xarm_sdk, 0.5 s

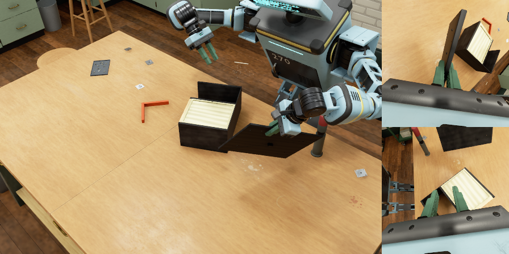R 458 -157 341, 0 68 -74, 100 2 2, 32. L 608 240 291, 15 -58 -80, -63 -68 38, 7. Base. Camera 1458 784 1210, -50 -55 -67, -70 71 -6
right.set_servo_cartesian([458.5, -157.5, 340.9, 178.4, -42.6, 92.4])
right.set_gripper_position(247)
left.set_servo_cartesian([607.8, 239.8, 290.7, 154.9, -27.4, -30.3])
left.set_gripper_position(54)
base.move(0.0, 0.0, 0.0)

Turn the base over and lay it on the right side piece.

right.set_servo_cartesian([457.7, -148.9, 330.5, 178.6, -42.8, 92.1])
left.set_servo_cartesian([578.1, 199.8, 326.2, 165.1, -35.4, -54.0])
left.set_gripper_position(1)
base.move(0.0, -0.2, 0.0)
